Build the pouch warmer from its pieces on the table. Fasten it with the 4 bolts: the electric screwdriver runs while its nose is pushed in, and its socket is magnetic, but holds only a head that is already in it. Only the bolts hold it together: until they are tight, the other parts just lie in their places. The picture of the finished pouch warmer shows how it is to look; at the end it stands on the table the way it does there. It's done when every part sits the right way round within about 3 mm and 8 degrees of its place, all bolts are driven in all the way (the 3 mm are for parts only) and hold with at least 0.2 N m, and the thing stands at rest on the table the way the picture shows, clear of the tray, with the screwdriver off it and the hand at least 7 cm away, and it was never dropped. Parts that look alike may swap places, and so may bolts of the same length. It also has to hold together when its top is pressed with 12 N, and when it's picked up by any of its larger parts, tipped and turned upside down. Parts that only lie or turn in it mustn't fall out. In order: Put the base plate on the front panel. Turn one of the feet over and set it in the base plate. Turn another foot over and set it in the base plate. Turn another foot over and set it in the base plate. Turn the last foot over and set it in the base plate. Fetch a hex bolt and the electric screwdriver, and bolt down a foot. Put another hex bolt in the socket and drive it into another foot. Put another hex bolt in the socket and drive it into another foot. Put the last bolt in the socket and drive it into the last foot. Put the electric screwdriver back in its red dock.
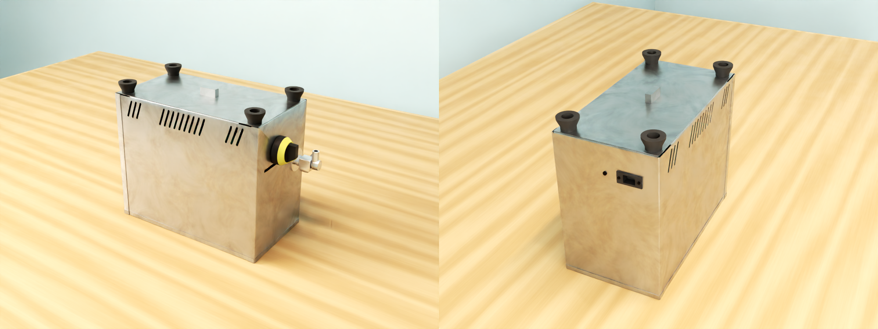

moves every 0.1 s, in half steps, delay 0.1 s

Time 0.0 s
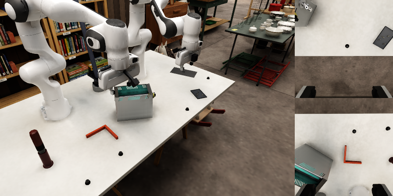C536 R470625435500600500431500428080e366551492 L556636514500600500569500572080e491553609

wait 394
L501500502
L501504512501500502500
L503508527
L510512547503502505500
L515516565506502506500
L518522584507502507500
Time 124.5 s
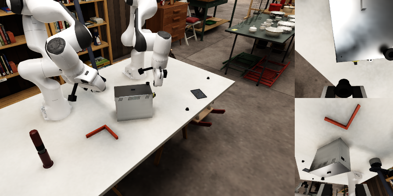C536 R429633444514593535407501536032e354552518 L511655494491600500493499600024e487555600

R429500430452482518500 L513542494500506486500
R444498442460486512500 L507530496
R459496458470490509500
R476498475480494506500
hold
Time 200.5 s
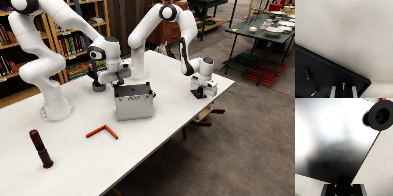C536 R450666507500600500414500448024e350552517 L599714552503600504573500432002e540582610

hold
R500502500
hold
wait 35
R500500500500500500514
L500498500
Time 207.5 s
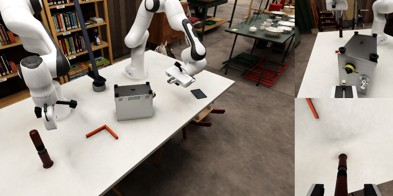C536 R397651406500600501540501408056e344550500 L530660511421517442441500581002e516564603

R424500474498474501500 L477488484490466509500
R438500487498480501500 L487492492493480504500
R454500497498486501500
R474500501498492501500
hold
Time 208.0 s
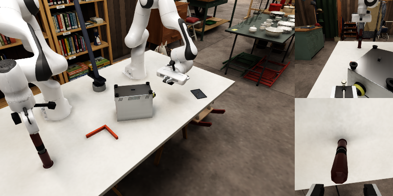C536 R379651400500600501560500420056e340550501 L524657507438506422422500562002e509560605

R500500500500500500500
hold
R500500500
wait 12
R500502500
R500508500500502500500
R498516501500504500500
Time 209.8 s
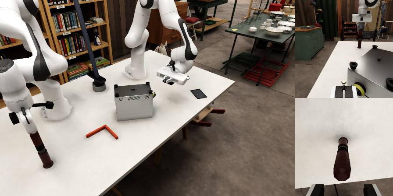C536 R378651400500600500561500421056e339551502 L524657507438506422422500562002e509560605

R497526502500506500500
R497534502500508500500
R497540502500506500500
R497540499500504500500
R498538501
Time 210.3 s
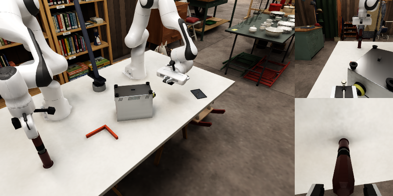C536 R377659400500600501556500417056e342550499 L524657507438506422422500562002e509560605

R500532500
R500524500
R500518500
R500512500
R500508500
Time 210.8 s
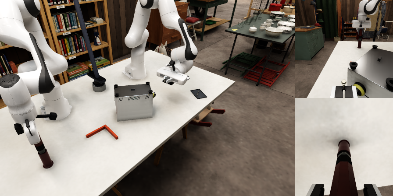C536 R377666400500600501556500417056e345550494 L524657507438506422422500562002e509560605

hold
hold
R500500500500500500460
R500500500500500500460
R500500500500500500460
R500500500500500500460
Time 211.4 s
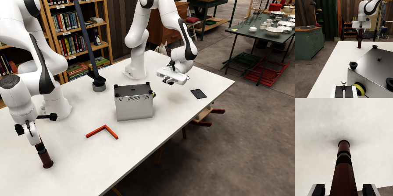C536 R377667400500600501556500417046e346550493 L524657507438506422422500562002e509560605

R500500500500500500490
R500500500500500500490
R500500500500500500490
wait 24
R500498500
R500488500
R500472500
R500452500
R502434499
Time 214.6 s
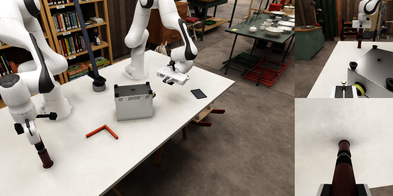C536 R377665401500600501556501417034e345550494 L524657507438506422422500562002e509560605

R502424496
R503418498
R505420504
R513420508
R527426518
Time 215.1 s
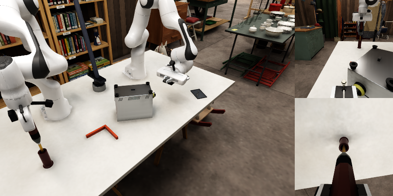C536 R377646401500600501556500417034e338551505 L524657507438506422422500562002e509560605

R543432531
R561440543
R572450553
R580458557
R584464559
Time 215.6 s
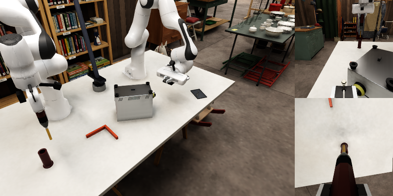C536 R390630410500600500556500417034e333553513 L524657507438506422422500562002e509560605

R585464561
R585462561
R586464563
R586468563
R586472563
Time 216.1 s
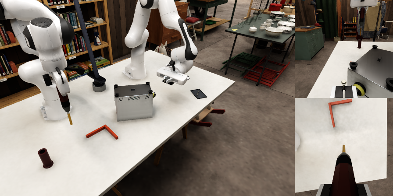C536 R411621425500600500556500417034e332554515 L524657507438506422422500562002e509560605

R585472561
R586472560
R588470559
R586470560
R582470561
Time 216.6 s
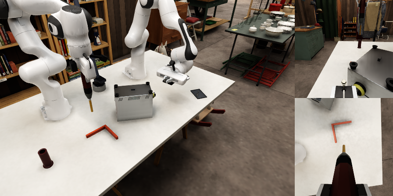C536 R433614441500600501556501417034e337552512 L524657507438506422422500562002e509560605

R582472561
R584476559
R585478561
R584478564
R583478562
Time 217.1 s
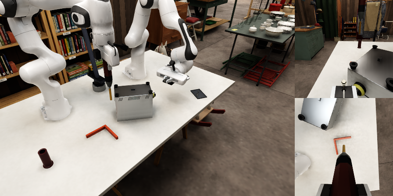C536 R455607457499600500556501417034e346550507 L524657507438506422422500562002e509560605

R583480562
R584480559
R586478563
R586478563
R586480563
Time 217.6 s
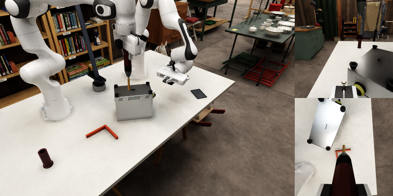C536 R477602474499600500556501417034e361550501 L524657507438506422422500562002e509560605

R585484561
R582486561
R583486562
R585484561
R587488562
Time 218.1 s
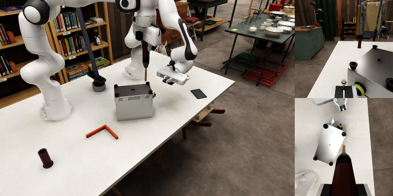C536 R499598490499600500556500417034e380554495 L524657507438506422422500562002e509560605

R586492560
R580502557
R570508549
R553514539
R535518527
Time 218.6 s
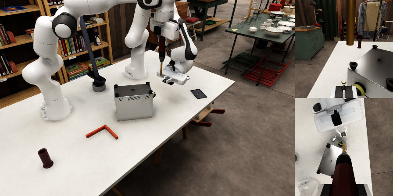C536 R521597505499600500556501417034e404568494 L524657507438506422422500562002e509560605

R519514514
R509510506
R503504501
R501502502
R500500500
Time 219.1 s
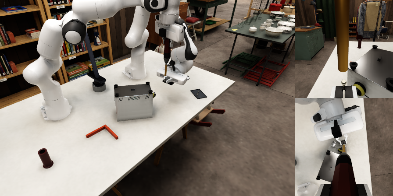C536 R526601509500600500556500417034e410573495 L524657507438506422422500562002e509560605

hold
hold
hold
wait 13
R497502499
R496510498
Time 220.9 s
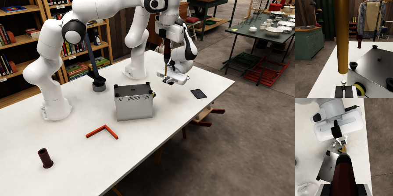C536 R526601509500600500556500417034e410572495 L524657507438506422422500562002e509560605

R497516495
R498518494
R498514497
R500508500
R500504500
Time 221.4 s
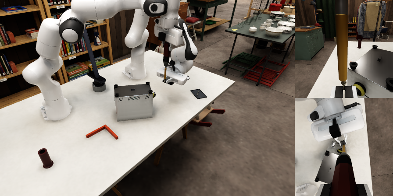C536 R525606508499600500556501417034e408571494 L524657507438506422422500562002e509560605

R499504498
R499504498
R500506500
R500508500 L500498500
R500508500
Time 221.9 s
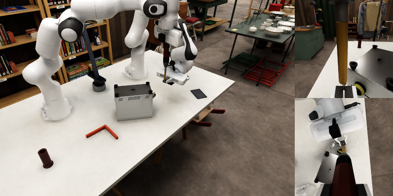C536 R525607508500600500556500417034e407570494 L524657507438506422422500562003e509560605

R500506500 L500496500498500501508
R498506501
R498508501
R500510500
R500512500
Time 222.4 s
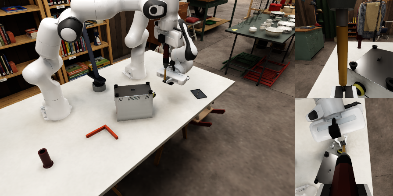C536 R525608508500600500556500417034e407570494 L524657507438506422422500562003e509560605

R501512502
hold
hold
R502504499 L499496498500500500500
R501502497
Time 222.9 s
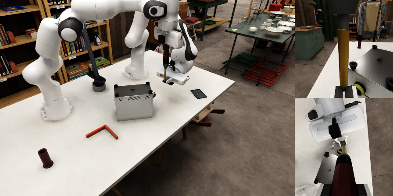C536 R525609508499600500556500417034e407570494 L524657507438506422422500563003e510560605

R501500497 L497498499
R502498499
R501498502 L501498502
hold
hold
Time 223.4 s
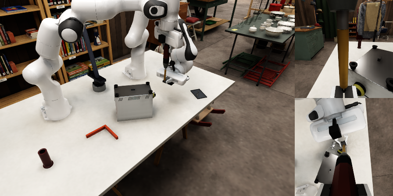C536 R525608508499600500556501417034e408570494 L524657507438506422422500563003e509560605

hold
hold
hold
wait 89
L500500500500500500516
hold
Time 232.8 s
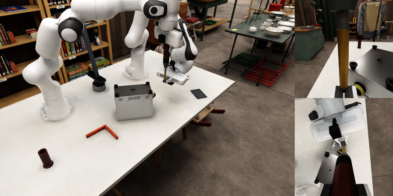C536 R525608508500600501556501417034e407570494 L524657507438506422422500562003e509560605

hold
R500498500
hold
L504500507
L512498514
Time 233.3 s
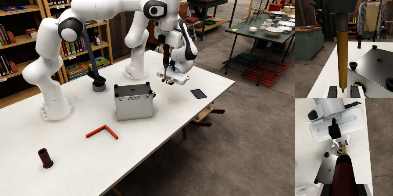C536 R525608508500600500556500417034e407570494 L524657507438506422422500563019e509560605

R500494500 L524502525503498498500
R498490501 L536510536510498493497
R498482501 L553524546517496486508
R498476501 L563538554525494480500
R492474496 L571550558532492476500
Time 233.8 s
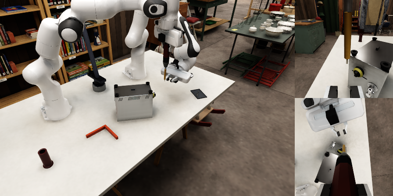C536 R525606508500600500556500417034e407570494 L534661516440517422420500561016e509559608

R482474488 L573556562537490473497
R466480475 L576558559541490472500
R450490466 L575556558541490472500
R438510458 L574556556543490474500
R433526454 L574558559544488473497
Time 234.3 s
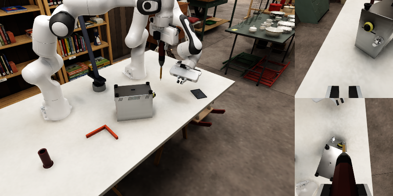C536 R517603502500600500556500417034e400564493 L553675532455555429416500554014e509558610

R439538457 L574560559544488473500
R450538466 L577560561545488474500
R467532476 L577562561545490477500
R482524483 L577560561545490477500
R492514496 L576558559545490477500
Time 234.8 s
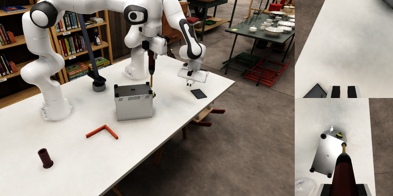C536 R504612493500600500556500417034e384556494 L573691548476585454411499545011e513561607

R497506499 L578554558545488477500
L574550556543490478500
R502500499 L566546552540492480500
L551536540532494486500
L535526527522494490500
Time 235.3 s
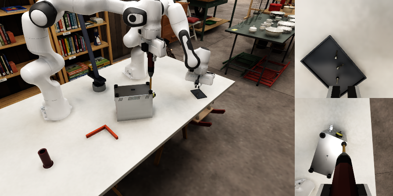C536 R504614493500600500556500417034e384555494 L592704563494599487407499537011e520569598

L519514514513496494500
hold
hold
hold
hold
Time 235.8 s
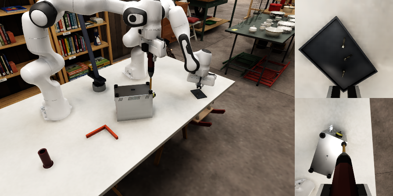C536 R504614493500600500556500417034e384555494 L596706566497600495406499534011e521572594

hold
hold
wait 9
R500500500
R500502500
R500506500
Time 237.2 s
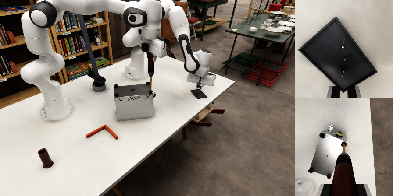C536 R504614493500600500556500417034e384555494 L595706566497600495406499534011e521572594

R500506500
R502506499
R502502499
hold
hold
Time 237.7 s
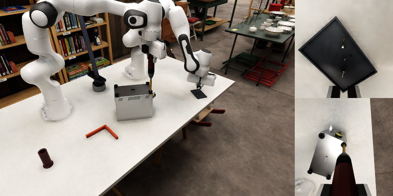C536 R504616493499600500556501417034e384556494 L595706566497600495406499534011e521572594

hold
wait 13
R498498501
hold
hold
hold
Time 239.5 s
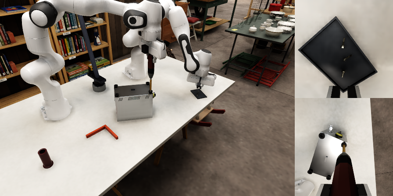C536 R504616493500600500556501417034e384555494 L595706566497600495406499534011e521572594

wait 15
R498500501
R498502501
R500504500
R500504500
R500504500
hold
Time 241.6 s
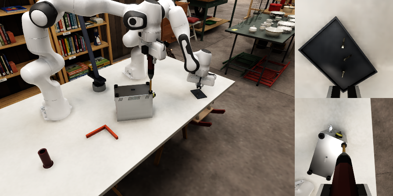C536 R504618493500600500556500417034e384555494 L595706566497600495406499534011e521572594

R500500500
R500502500
R500504500
R500504500
R500502500
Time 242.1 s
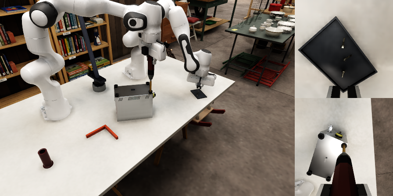C536 R504619493500600500556501417034e384556494 L595706566497600495406499534011e521572594

R500504500
hold
hold
R500504500
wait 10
R498502497
R499502496
R499502496
hold
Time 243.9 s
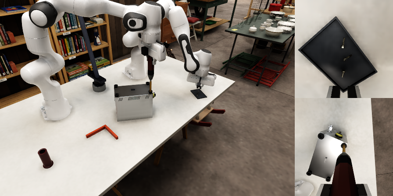C536 R504619492500600501556501417034e384555494 L595706566497600495406499534011e521572594

R499500498
hold
R500502500
R501502502
hold
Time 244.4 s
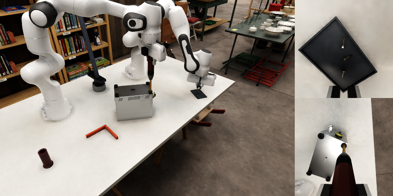C536 R504619492500600501556501417034e384555493 L595706566497600495406499534011e521572594

hold
R500500500
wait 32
L500502500
L500508500
L500514500
L500518500
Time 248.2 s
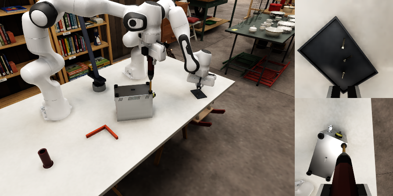C536 R504619493500600501556501417034e384556494 L595707566497600495406499534011e522572594

L500518500e513510501
L500514500
L500510500
L499508498
L500506500
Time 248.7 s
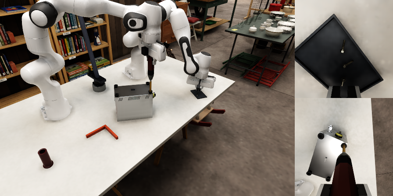C536 R504619493500600501556501417034e384556493 L595711566497600495406499535011e524575593

hold
L500500500
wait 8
L501500502
hold
L501500502
hold
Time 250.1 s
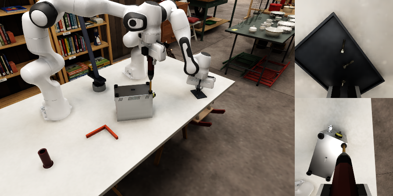C536 R504619493500600501556501417034e384556494 L595712566497600495406499534011e525575593

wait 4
L500502500
L500504500
L500506500
hold
L500504500
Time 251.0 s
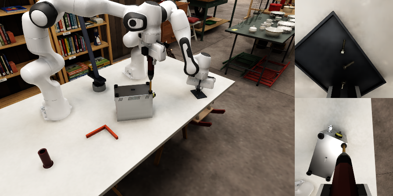C536 R504619493500600501556501417034e384556494 L596713566497600495406499534011e525575593

L501504502
L500506500
L500504500
L500506500
hold
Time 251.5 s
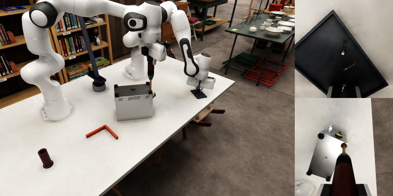C536 R504619493500600501556501417034e384556493 L596714566498600495406499534011e526576593

L498506501
hold
hold
hold
L498504501
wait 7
Le493506483
hold
hold
hold
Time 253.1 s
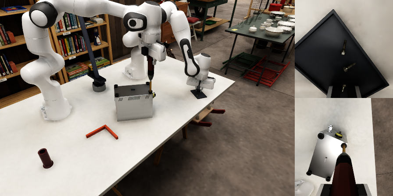C536 R504619493500600501556501417034e384556493 L596714566498600495406500535011e525577591

hold
hold
hold
L498502501
L499500503
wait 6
L500502500
L500504500
hold
L498506501
hold
hold
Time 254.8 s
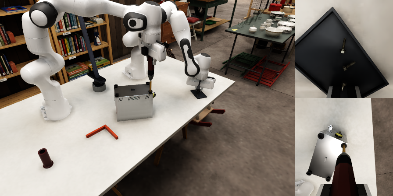C536 R504619493500600501556501417034e384556494 L596714567498600495406500534010e525577591

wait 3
L500506500500500500497
hold
hold
L498506501500500500497
hold
hold
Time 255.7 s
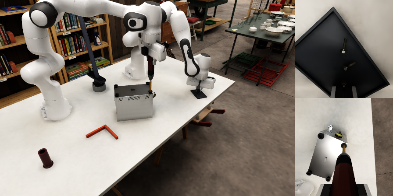C536 R504619493500600501556501417034e384556494 L596714567499600495406500534002e524577591

hold
hold
L498506501501500502508
hold
hold
hold
L498506501500500500508
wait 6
R500502500
R500504500
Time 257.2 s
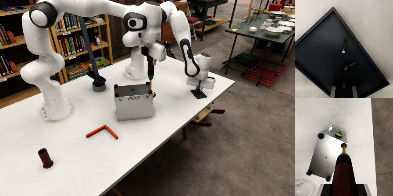C536 R504619493500600501556501417034e384556494 L596714567498600495406500534002e524577591

R500508500
R500508500
hold
R500508500
hold
